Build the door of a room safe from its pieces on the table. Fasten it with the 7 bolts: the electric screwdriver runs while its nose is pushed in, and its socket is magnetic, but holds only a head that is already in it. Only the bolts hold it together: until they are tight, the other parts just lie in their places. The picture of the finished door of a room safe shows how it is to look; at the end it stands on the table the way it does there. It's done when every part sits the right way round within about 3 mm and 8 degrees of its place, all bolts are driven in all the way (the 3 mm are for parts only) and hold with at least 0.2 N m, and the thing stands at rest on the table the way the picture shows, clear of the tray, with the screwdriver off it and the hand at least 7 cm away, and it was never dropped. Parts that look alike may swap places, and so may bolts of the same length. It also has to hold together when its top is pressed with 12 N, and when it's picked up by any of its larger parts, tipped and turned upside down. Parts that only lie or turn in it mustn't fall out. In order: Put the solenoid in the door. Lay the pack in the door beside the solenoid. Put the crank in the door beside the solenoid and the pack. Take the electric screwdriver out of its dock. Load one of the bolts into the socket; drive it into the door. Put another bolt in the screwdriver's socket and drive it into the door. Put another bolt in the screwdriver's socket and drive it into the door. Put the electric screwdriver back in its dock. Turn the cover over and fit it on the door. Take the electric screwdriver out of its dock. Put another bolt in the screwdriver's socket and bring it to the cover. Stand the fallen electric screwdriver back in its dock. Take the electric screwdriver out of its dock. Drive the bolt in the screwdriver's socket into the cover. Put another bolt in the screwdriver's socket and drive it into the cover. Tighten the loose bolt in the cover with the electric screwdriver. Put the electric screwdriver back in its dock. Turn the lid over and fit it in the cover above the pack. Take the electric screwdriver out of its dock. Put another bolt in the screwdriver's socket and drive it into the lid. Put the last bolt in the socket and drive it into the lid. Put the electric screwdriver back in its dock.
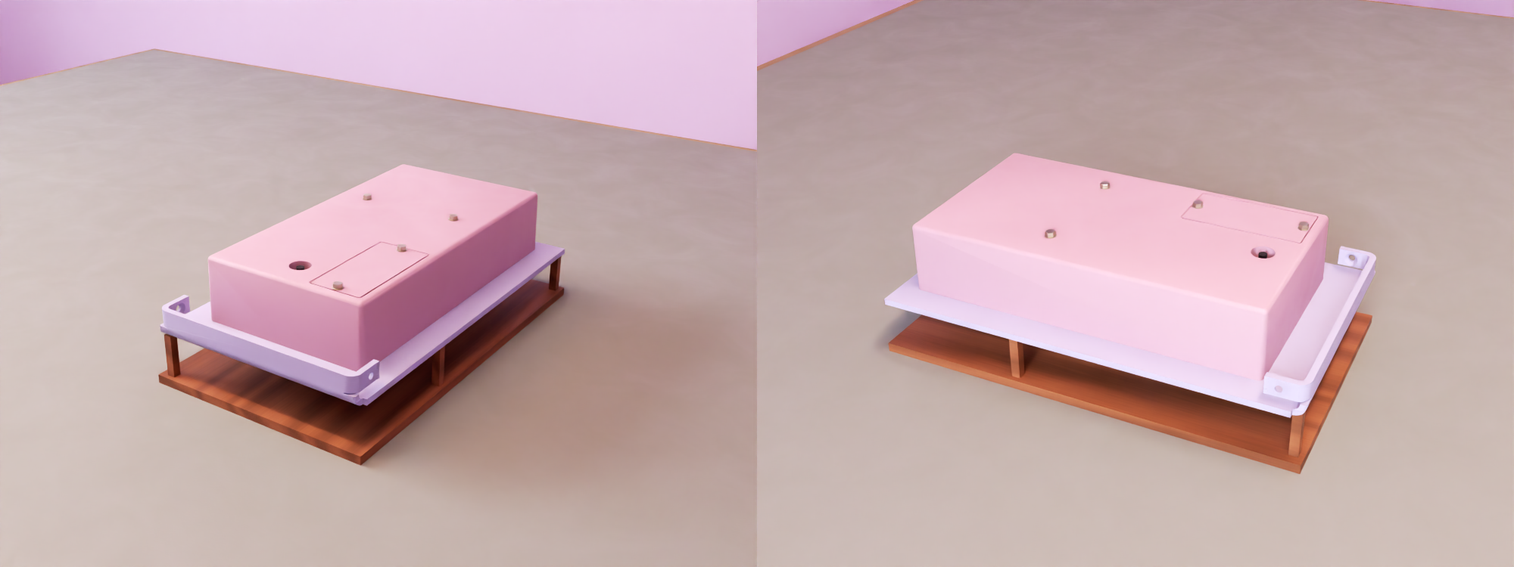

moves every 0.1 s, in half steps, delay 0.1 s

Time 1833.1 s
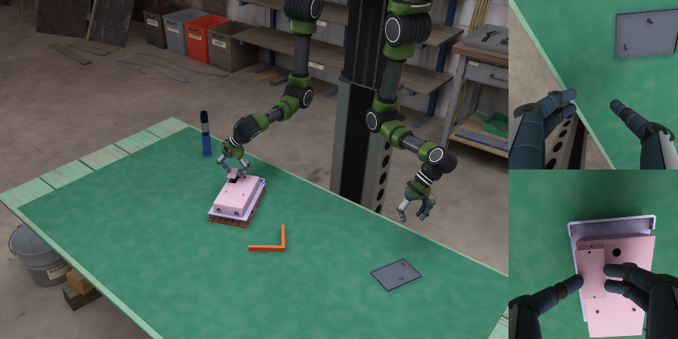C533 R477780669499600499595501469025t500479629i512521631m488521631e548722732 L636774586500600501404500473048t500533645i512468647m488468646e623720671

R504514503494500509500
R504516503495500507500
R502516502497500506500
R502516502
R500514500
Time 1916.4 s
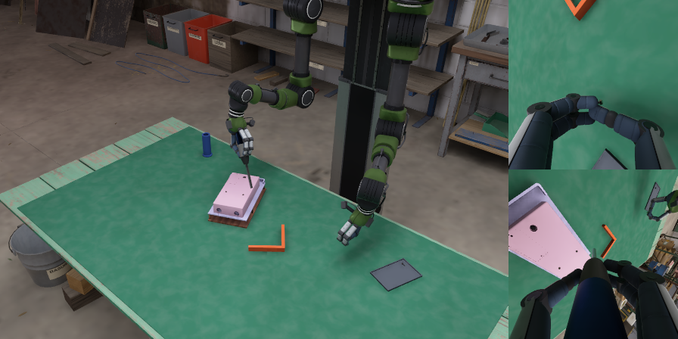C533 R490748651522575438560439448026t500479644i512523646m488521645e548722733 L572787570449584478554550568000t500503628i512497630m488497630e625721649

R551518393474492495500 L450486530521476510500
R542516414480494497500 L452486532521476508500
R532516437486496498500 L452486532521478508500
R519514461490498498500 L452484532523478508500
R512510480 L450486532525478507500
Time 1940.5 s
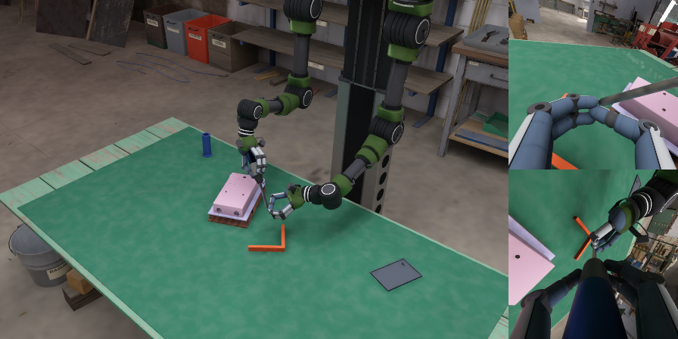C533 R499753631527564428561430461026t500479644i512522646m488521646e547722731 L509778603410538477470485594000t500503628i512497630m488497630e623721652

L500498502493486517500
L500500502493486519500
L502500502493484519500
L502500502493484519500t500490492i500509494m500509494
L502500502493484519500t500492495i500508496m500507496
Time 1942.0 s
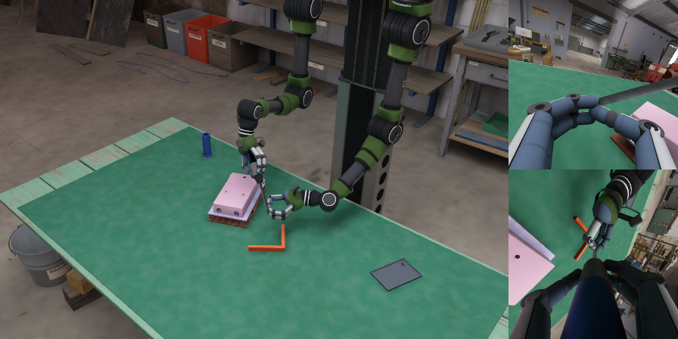C533 R499753631527564428561430461026t500479644i512522646m488521646e547722731 L509777603412508454453483587000t500503628i512497630m488497630e621721652

Lt500497498i500503498
Lt500495497i500504497m500504497
hold
hold
Lm500504498
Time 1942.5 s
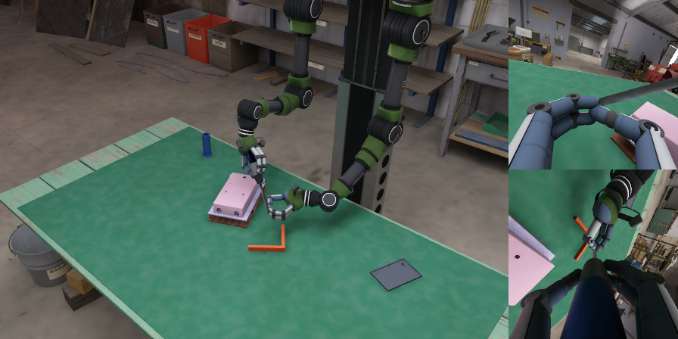C533 R499753631527564428560430461026t500479644i512522646m488521646e547722731 L509777603412508454453483587000t500503628i512497630m488497630e621721652

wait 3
Li500504498
hold
hold
L502498500500500498500t500496498
L502498500501502496500m500503498
L502496500501506492500i500503498
L502496500504510491500t500497498
L502496502504512487500m500502499
L502496502505514485500
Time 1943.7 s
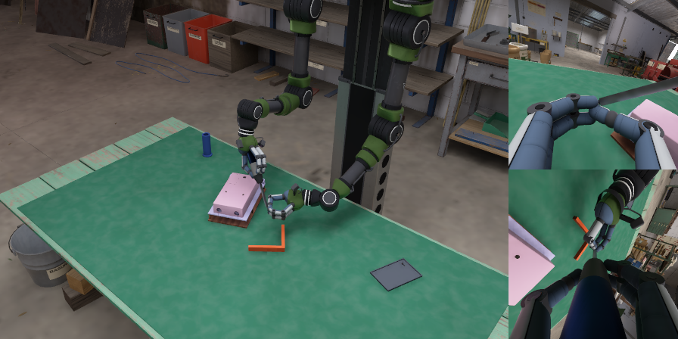C533 R499753631527564428560430461026t500479644i512522646m488521646e547722731 L509777603411513457456484588000t500503628i512497630m488497630e623721653

L502498502505514483500
L502498500507514481500
L504498501507514481500
L504496501507516481500
L504496501505516483500m500503498
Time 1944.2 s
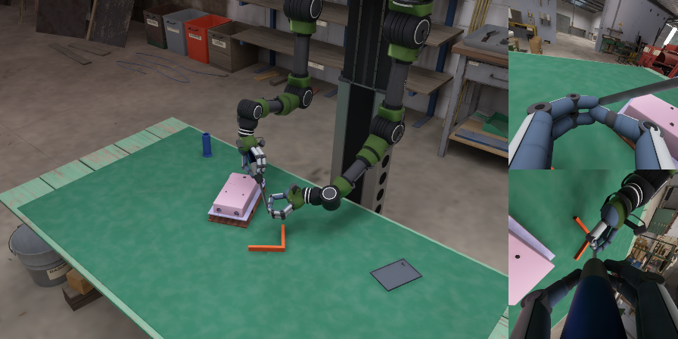C533 R499753631527564428560430461026t500479644i512522646m488521646e547722731 L509777603409528468464485592000t500503628i512497630m488497630e624722653

L502496500505516483500
L502496500505514483500
L502498500505512483500
L504498501504510487500
L504498501504508491500
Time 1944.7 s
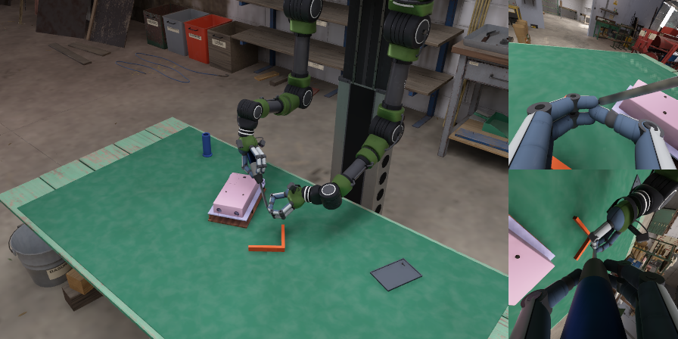C533 R499753631527564428560430461026t500479644i512522646m488521646e547722731 L509777603410538477470486594000t500503628i512497630m488497630e623721652

hold
hold
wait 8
L502498500
L502500498
L503500496
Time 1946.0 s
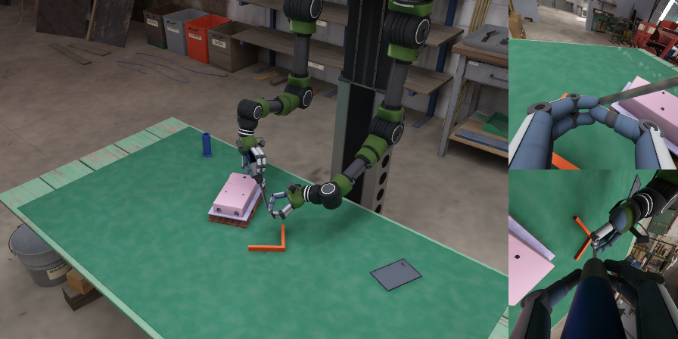C533 R499753631527564428560430461026t500479644i512522646m488521646e547722731 L510778603411540479471485595000t500503628i512497630m488497630e622721651

L503502496
L503504496
L503504494
L503504494
L503504492
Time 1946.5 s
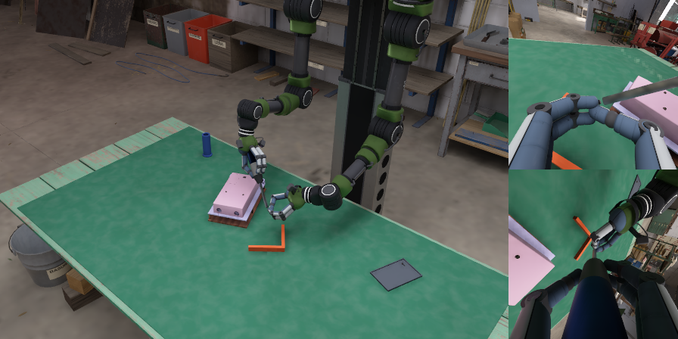C533 R499753631527564428561430461026t500479644i512522646m488521646e547722731 L510778602411540479471485595000t500503628i512497630m488497630e621721650

L503506492
L503506492
hold
L502502498
hold
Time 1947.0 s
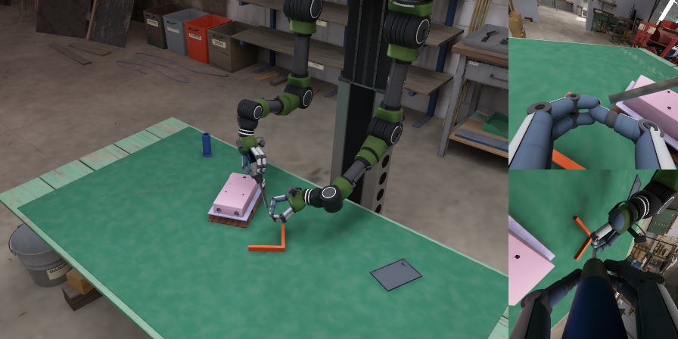C533 R499753631527564428561430461026t500479644i512522646m488521646e547722731 L510780600411540479472485595000t500503628i512497630m488497630e620721649

hold
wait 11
L514494502496502499500
L528490505492502497500
L542490501485504495500
L547494496479504494500
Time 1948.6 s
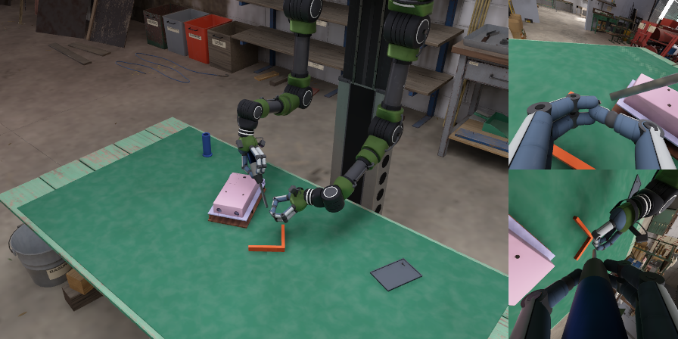C533 R499753631527564428561430461026t500479644i512522646m488521646e547722731 L513779601411540479472489595000t500503628i512497630m488497630e623721651

L549498488473506493500
L549502484471508493500
L548502482469508492500
L548504480469508490500
L549504478469508490500
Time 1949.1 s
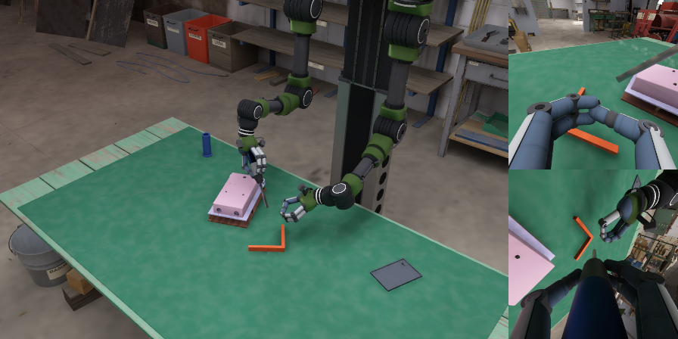C533 R499753631527564428561430461026t500479644i512522646m488521646e547722731 L523779598412540475477508597000t500503628i512497630m488497630e627722655

L547504478469510490500
L547506478469510490500
L547506478470510488500
L547508476470510488500
L545508474472512489500
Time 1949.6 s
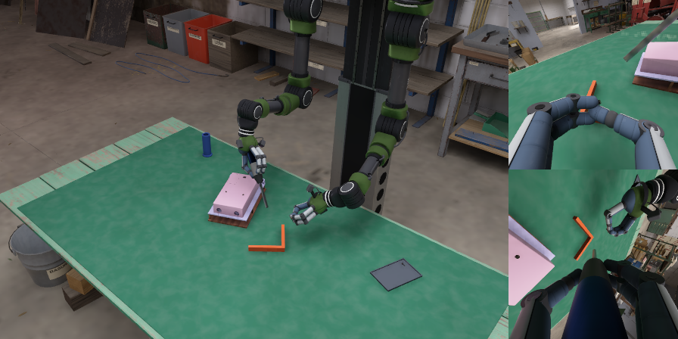C533 R499753631527564428561430461026t500479644i512522646m488521646e547722731 L532781593413541473485530594000t500503628i512497630m488497630e629722658

L545508474472512489500
L545508475472512487500
L547508476472512487500
L549508476472514487500
L549508474472514487500
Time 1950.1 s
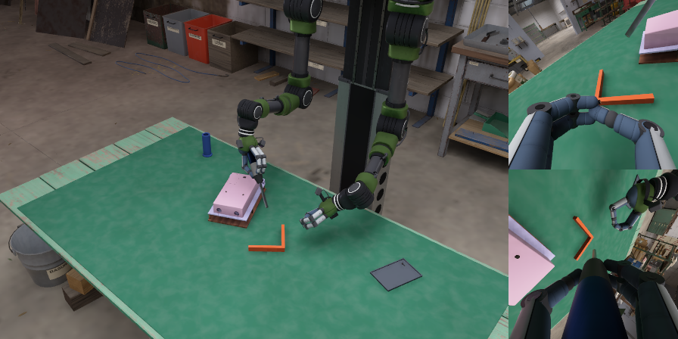C533 R499753631527564428561430461026t500479644i512522646m488521646e547722731 L540782588414542473496548588000t500503628i512497630m488497630e629722659

L549508474474514485500
L547508476474514485500
L545508475474514485500
L545506475474514485500
L547506474475516483500
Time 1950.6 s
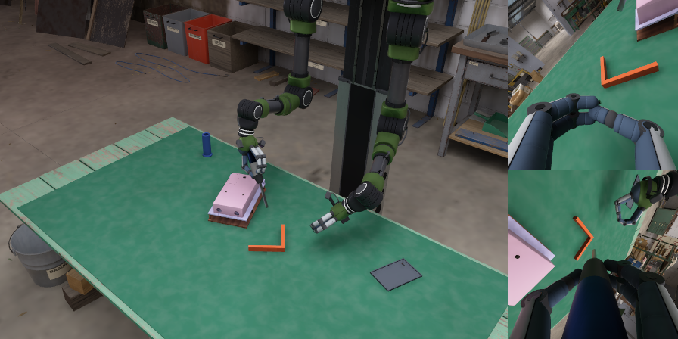C533 R499753631527564428561430461026t500479644i512522646m488521646e547722731 L549784583415546473509563577000t500503628i512497630m488497630e629722659

L548506472476516484500
L549508474476516484500
L549508474479516482500
L549508474477516482500
L548506472479516482500
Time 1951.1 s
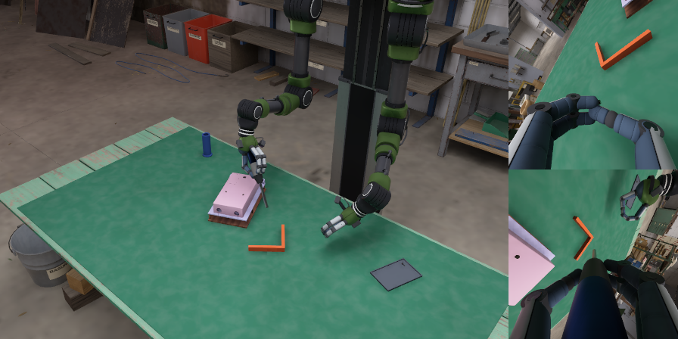C533 R499753631527564428561430461026t500479644i512522646m488521646e547722731 L560786577418552475527573564000t500503628i512497630m488497630e629722658

L548506472479516480500
L546506472479518480500
L546506472479518480500
L545508474481518480500
L547508474483518479500
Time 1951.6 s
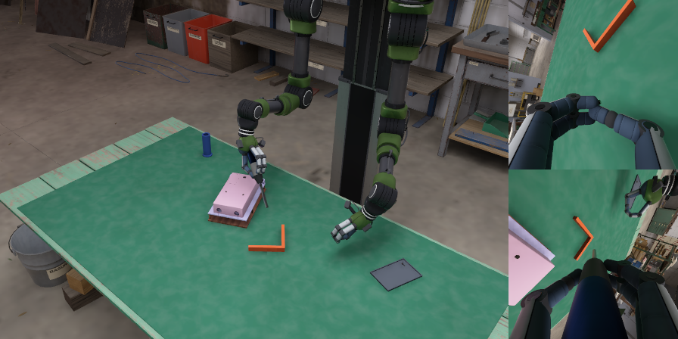C533 R499753631527564428561430461026t500479644i512522646m488521646e547722731 L568788571422558477541576551000t500503628i512497630m488497630e628722656

L547508474483518479500
L550506472484518477500
L550506472484518477500
L549506474484518477500
L547506474486520477500
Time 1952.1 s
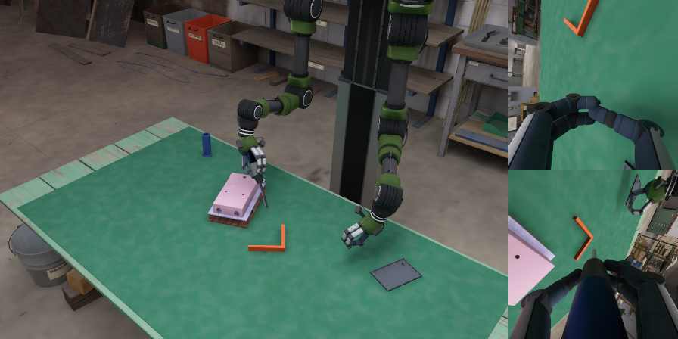C533 R499753631527564428561430461026t500479644i512522646m488521646e547722731 L578790566428567480558573536000t500503628i512497630m488497630e628722653

L547508474486520475500
L547506474488520476500
L548506472488518476500
L548506472490518474500
L550508470490518474500
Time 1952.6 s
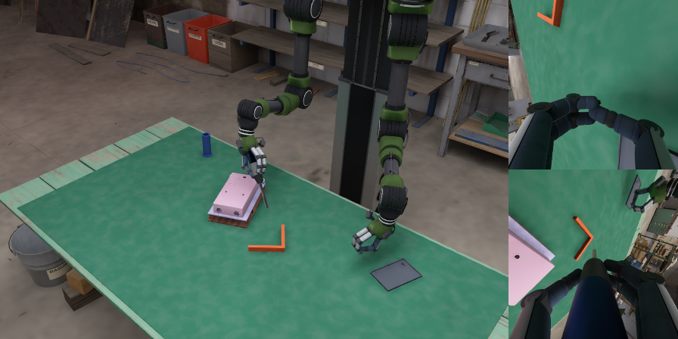C533 R499753631527564428561430461026t500479644i512522646m488521646e547722731 L587792560437576483573565522000t500503628i512497630m488497630e627721649

L550508470492518474500
L550508472492518474500
L548508472493518472500
L548508472493518472500
L548510472495518473500
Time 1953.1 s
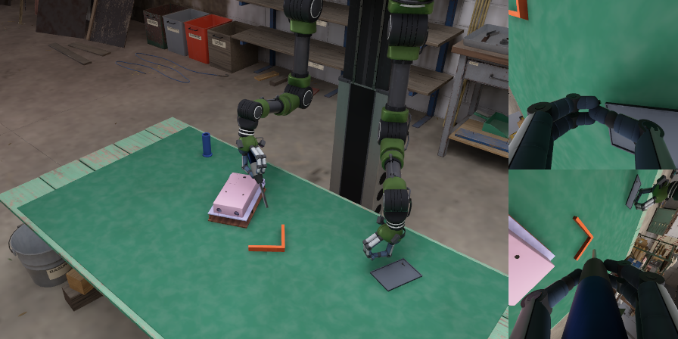C533 R499753631527564428561430461026t500479644i512522646m488521646e547722731 L598794554451586487586550507000t500503628i512497630m488497630e626721644

L547510474497518471500
L547510474497516471500
L547508476497516471500
L545510475499516471500
L543510473499516471500
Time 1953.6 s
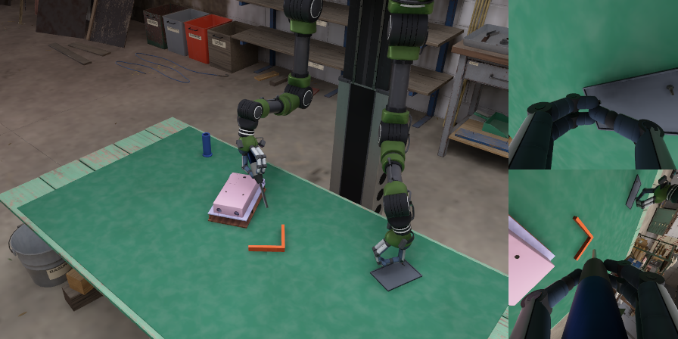C533 R499753631527564428561430461026t500479644i512522646m488521646e547722731 L607797549467594490594533496000t500503628i512497630m488497630e625720639

L545514474501516472500
L545514474501516472500
L541516477501514472500
L534518480503512474500
L524522488502510478500
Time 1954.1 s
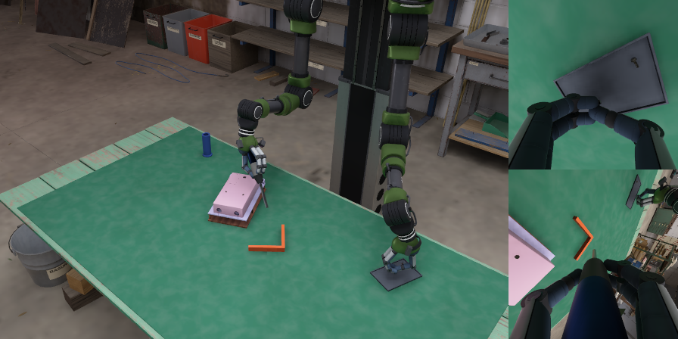C533 R499753631527564428561431461026t500479644i512522646m488521646e547722731 L615800544482598494598517488000t500503628i512497630m488497630e624718632

L518526491501508484500
L511526498
L504522499
L502514500
hold
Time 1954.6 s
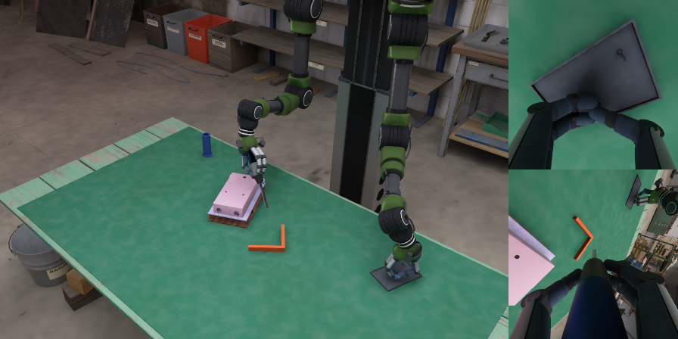C533 R499753631527564428561431461026t500479644i512522646m488521646e547722731 L617805543489599495598510484000t500503628i512497630m488497630e623717628

hold
L501500504
hold
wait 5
Lt500501499i500499499m500499499
Lt500507501i500493500m500494500
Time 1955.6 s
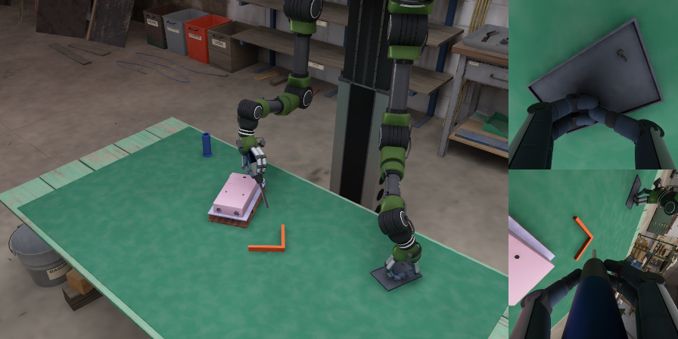C533 R499753631527564428561430461026t500479644i512522646m488521646e547722731 L617805543489599495598510485000t500503628i512497630m488497630e623717628

Lt500510502i500490501m500491501
Li500491501
Lt500505501i500495501
hold
hold
hold
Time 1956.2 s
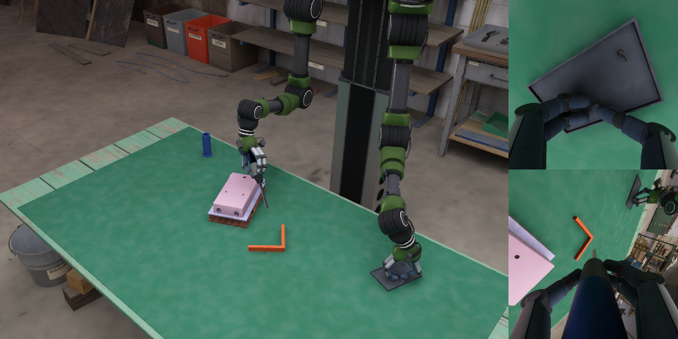C533 R499753631527564428561430461026t500479644i512522646m488521646e547722731 L617805543489599495598510485009t500513629i512487631m488488631e623717628

hold
L500494500
L501482496
L503468492
L504456489
L506452489
L504454491
